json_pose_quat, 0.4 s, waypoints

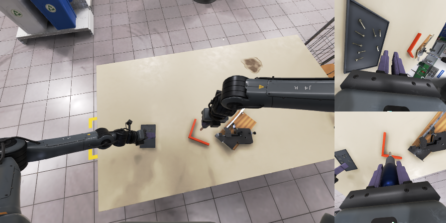R 406 -195 241, 0 0 -100, -3 -100 0, 35. L 377 91 60, 18 -68 -71, 14 -70 70, 14. Base. Head 0 69. Camera 216 0 878, 36 0 -93, 0 -100 0
{"right": {"position": [0.406, -0.195, 0.241], "rotation": [0.000, 1.000, -0.013, 0.001], "gripper": 0.035}, "left": {"position": [0.377, 0.091, 0.060], "rotation": [0.375, 0.920, 0.099, 0.060], "gripper": 0.014}, "base": [0.000, 0.000, 0.000], "head": [0.001, 1.202]}

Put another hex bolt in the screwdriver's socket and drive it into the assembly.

{"right": {"position": [0.409, -0.277, 0.238], "rotation": [0.004, 0.998, -0.064, 0.003], "gripper": 0.000}, "left": {"position": [0.368, 0.105, 0.053], "rotation": [0.241, 0.885, 0.396, -0.039], "gripper": 0.011}, "head": [0.002, 1.201]}
